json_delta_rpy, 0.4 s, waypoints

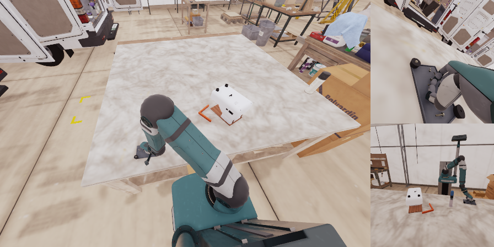R 402 362 -2, 4 11 -99, 75 65 10, 0, tips 18 40 105, 19 54 107, 7 45 65. Base. Camera 12 161 801, 59 -10 -80, -17 -99 0

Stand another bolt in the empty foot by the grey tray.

{"arm": {"position": {"x": 0.0, "y": 0.2, "z": 4.0}, "rotation": {"roll": -0.1, "pitch": 0.1, "yaw": 0.0}, "thumb": {"thumb_x": 0.2, "thumb_y": 0.2, "thumb_z": -0.3}, "index": {"index_x": 0.1, "index_y": -1.1, "index_z": -0.6}, "middle": {"middle_x": 0.0, "middle_y": 0.1, "middle_z": 0.2}}}
